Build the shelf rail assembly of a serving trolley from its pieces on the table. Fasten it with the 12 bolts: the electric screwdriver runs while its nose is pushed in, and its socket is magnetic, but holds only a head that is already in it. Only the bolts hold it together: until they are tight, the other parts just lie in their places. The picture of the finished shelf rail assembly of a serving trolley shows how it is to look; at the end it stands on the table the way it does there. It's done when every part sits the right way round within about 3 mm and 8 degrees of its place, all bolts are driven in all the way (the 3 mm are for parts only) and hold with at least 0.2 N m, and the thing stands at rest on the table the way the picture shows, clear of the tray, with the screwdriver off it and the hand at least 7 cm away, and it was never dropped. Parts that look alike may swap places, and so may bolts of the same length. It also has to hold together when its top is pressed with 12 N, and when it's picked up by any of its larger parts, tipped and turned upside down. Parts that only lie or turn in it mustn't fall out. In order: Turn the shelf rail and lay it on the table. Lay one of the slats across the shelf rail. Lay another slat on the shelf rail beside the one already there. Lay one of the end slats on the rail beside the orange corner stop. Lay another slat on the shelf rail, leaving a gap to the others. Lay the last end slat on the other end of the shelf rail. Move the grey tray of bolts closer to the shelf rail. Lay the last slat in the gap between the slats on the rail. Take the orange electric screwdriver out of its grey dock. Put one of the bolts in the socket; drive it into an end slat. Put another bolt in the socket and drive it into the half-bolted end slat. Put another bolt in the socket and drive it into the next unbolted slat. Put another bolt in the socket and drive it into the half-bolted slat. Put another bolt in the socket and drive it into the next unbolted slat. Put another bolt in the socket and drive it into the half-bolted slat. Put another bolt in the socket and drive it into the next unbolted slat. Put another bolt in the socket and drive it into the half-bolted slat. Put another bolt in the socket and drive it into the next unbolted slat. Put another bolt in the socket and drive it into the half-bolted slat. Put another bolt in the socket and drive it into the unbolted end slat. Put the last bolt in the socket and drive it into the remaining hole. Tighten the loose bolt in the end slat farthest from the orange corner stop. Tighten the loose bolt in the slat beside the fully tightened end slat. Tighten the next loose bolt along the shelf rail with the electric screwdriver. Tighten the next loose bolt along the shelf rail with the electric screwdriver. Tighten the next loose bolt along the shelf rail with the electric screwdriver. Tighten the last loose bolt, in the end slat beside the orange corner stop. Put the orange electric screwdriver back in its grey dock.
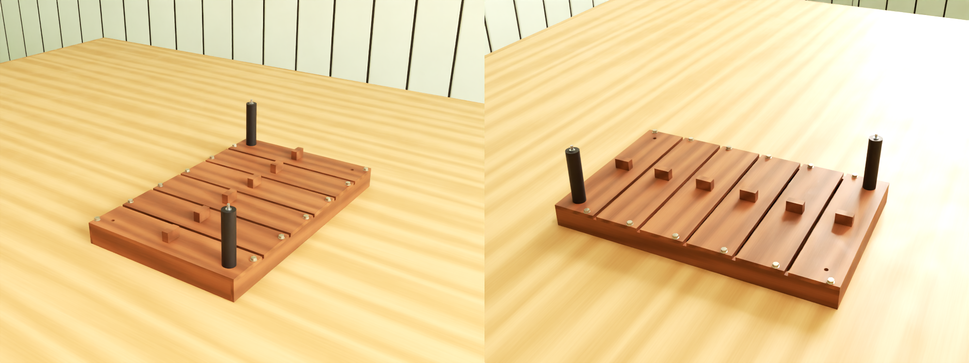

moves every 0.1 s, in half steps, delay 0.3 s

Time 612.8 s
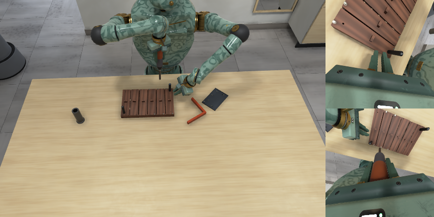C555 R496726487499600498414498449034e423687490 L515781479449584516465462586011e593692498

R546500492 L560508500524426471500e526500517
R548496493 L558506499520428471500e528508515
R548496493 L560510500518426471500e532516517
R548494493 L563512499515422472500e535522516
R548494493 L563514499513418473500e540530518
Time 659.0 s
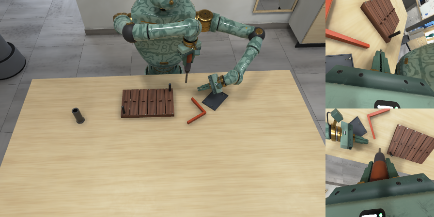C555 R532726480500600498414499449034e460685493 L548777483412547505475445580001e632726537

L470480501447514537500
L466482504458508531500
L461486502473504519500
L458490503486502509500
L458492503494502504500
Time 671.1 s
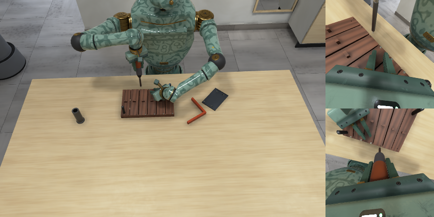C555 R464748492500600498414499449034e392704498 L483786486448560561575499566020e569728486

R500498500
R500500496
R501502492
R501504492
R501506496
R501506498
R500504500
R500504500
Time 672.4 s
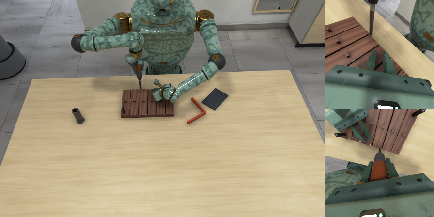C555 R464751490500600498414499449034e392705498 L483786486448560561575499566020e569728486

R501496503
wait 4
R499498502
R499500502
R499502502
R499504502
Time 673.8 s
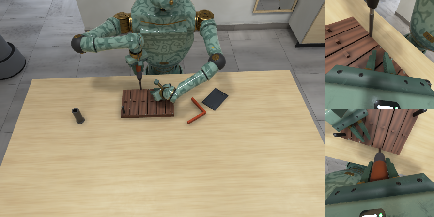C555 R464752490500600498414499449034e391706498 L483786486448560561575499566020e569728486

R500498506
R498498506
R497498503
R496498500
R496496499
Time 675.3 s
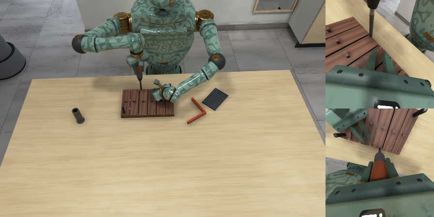C555 R465752490499600498414498449034e392706497 L483786486448560561575499566020e569728486

R500510500
hold
R500510500
hold
hold
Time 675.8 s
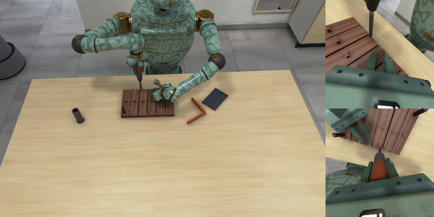C555 R465753490499600498414499449034e392707498 L483786487448560561575499566020e569728486

hold
R497510501
hold
hold
R500510500
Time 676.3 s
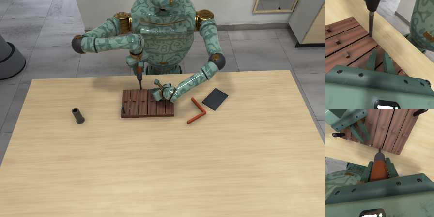C555 R465753490499600498414499449034e392707498 L483786487448560561575499566020e569728486

hold
R500510500
hold
R499510502
R500510500
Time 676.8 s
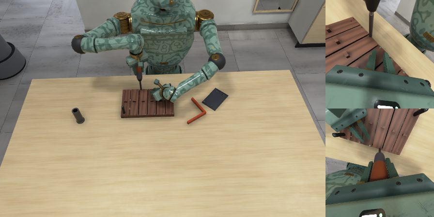C555 R464754490500600498414499449034e391707498 L483786487448560561575499566020e569728486

hold
R502510501
R502512501
hold
hold
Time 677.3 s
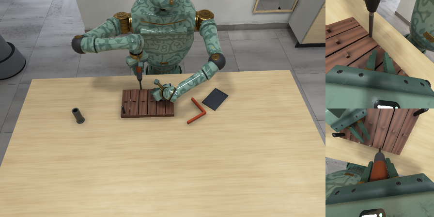C555 R464754490500600498414499449034e391707498 L483786487448560561575499566020e569728486

hold
hold
R499512502
hold
R500512500
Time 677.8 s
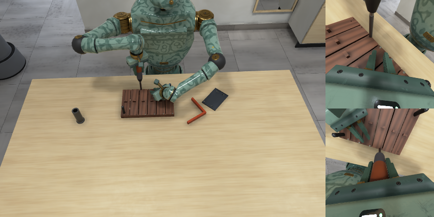C555 R465754490499600498414498449034e392707497 L483786487448560561575499566020e569728486

hold
hold
hold
hold
R498510499
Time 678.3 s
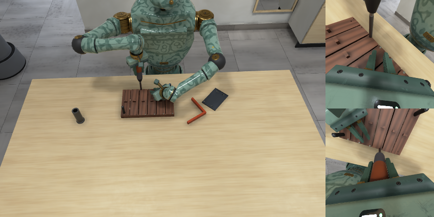C555 R465754490499600498414498449034e392707498 L483786487448560561575499566020e569728486

hold
hold
hold
hold
hold
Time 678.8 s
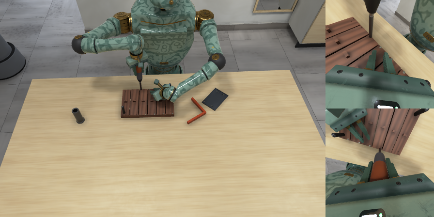C555 R464754490500600498414499449034e391708498 L483786487448560561575499566020e569728486

hold
hold
hold
hold
hold
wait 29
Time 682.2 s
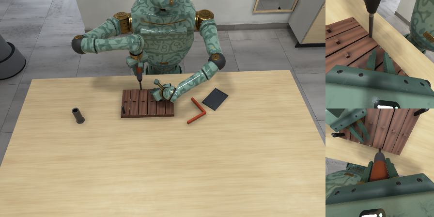C555 R464754490500600498414499449034e391708498 L483786487448560561575499566020e569728486

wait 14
L500502500
R500508500 L500504500
R500506500 L500508500
R500502500 L499508502
R500500500 L499510502
R500498500 L499508502
R500496500 L500508500
R502494501
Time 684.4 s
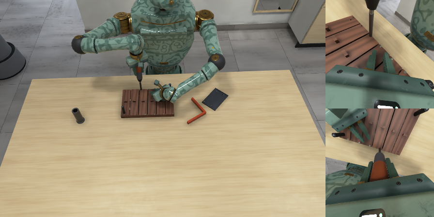C555 R464754490500600499414499449034e391708498 L483788487448560561575499566020e569729486

R502490501
R502484501
R500478500498500499500
R502474501
R506468500
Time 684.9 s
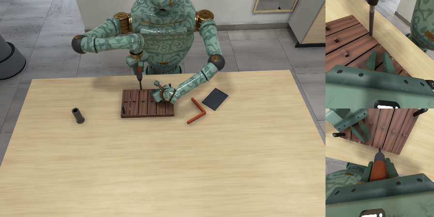C555 R465753490499600498414499449034e392707498 L483789486447559561575499566020e569730486

R513464501 L499502502
R520460499 L502496501
R524458499 L505484498
R529456497 L512470492501498498500
R530458495 L519464486502496494500
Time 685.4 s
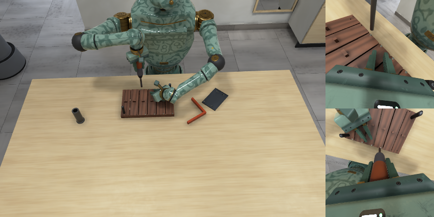C555 R466745490500600498414498449034e393703497 L483789486447559561575499566020e569730486

R533458494 L527468481508488486500
R533458494 L534478479515476474500
R534460496 L542488482520464461500
R535462499 L549496485524454451500
R538468498 L551500490528448446500
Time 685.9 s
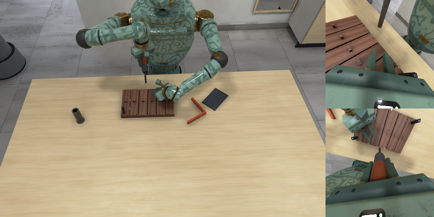C555 R474734488499600498414498449034e401695495 L487781483448561560571491570020e572724486

R540476496 L553502491530444445500e519450505
R545486496 L551502490528440445500
R549492496 L549502489526438446500
R553496497 L549498489525438448500
R553500497 L550498492524436449500
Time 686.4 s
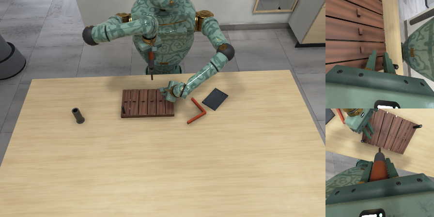C555 R484727487499600498414498449034e412689492 L499780480453571553520450584020e578713487

R552500495 L551500490522434449500e520470514
R550500494 L551500490522432451500e529484514
R552500495 L552498488520430454500e531492514
R550500494 L550500488518430455500e533496515
R547496495 L548500487516432459500
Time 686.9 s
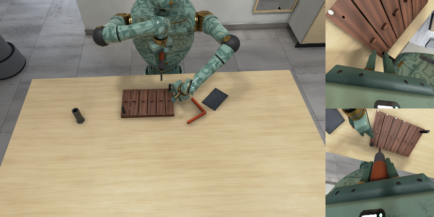C555 R498726485499600498414498449034e425687489 L511780476460581544446441561020e582702490

R546498497 L547506491515432461500e525494512
R548496493 L547502489513428462500e529496514
R550496494 L549500489513426462500e533500515
R552494495 L549498489510424463500e528496515
R552498495 L549500489510422465500e524496516
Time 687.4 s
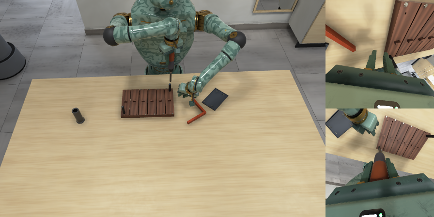C555 R511727483499600498414498449034e438687489 L523781471468589534406465503020e590700494

R552496495 L549502491509420467500e525494518
R548496498 L550502494506420468500e528502517
R545500496 L552506493505420470500
R536498495 L553504486505418472500e529506518
R526496500 L554506489502418473500
